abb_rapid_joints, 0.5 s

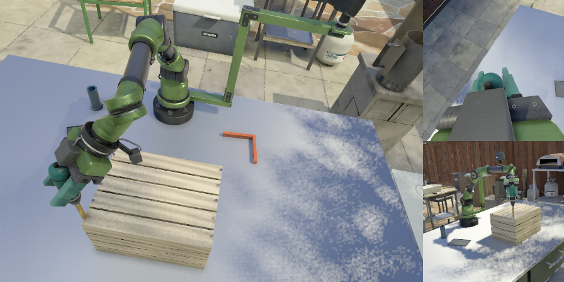R joints 8 33 19 57 -73 81 42, 597 -99 342, 46 -54 -71, -76 -64 0, 39. Camera 820 168 840, -64 1 -77, -13 98 12
MoveAbsJ [8.2,32.9,19.0,57.3,-73.1,81.1,41.9], vmax, fine, tool0;
g_MoveTo 39.0;

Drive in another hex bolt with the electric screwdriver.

MoveAbsJ [8.3,32.8,19.0,59.1,-73.1,79.8,43.6], vmax, fine, tool0;
g_MoveTo 29.1;
